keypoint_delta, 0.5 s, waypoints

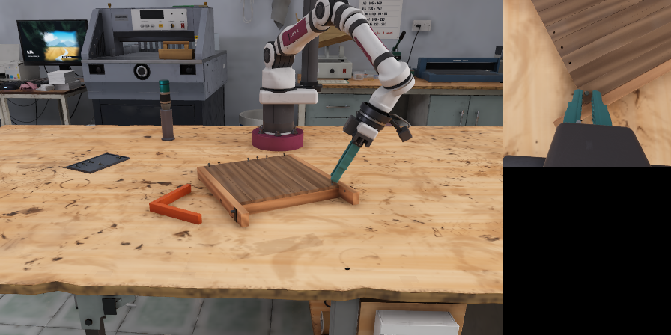R 191 328 893, -44 89 9, 17 -2 99, 12. Camera 384, 0 33 94, 100 1 0

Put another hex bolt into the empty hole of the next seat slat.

R311478563527513506535513504
